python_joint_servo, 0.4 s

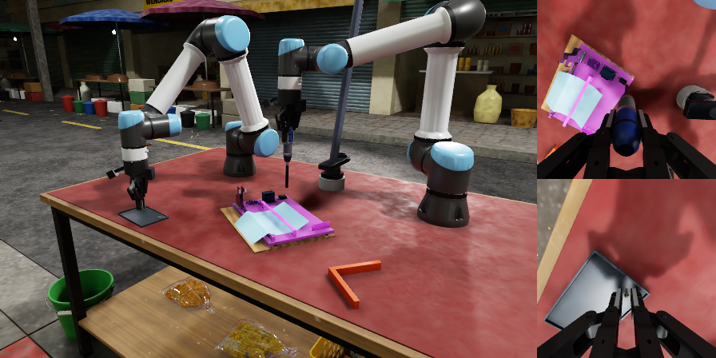R joints -14 20 118 139 90 42, 586 -410 29, 1 0 -100, -83 -56 -1, 12. L joints 53 1 105 107 90 -34, 248 -49 242, 1 -1 -100, -100 -5 -1, 29. Camera 1262 600 482, -77 -55 -31, -58 81 0
right.servo_j([-0.241, 0.352, 2.062, 2.418, 1.563, 0.732])
right.gripper.move(0.012)
left.servo_j([0.922, 0.013, 1.837, 1.870, 1.569, -0.599])
left.gripper.move(0.029)

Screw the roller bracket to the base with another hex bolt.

right.gripper.move(0.000)
left.servo_j([0.922, 0.013, 1.833, 1.866, 1.569, -0.600])
left.gripper.move(0.000)
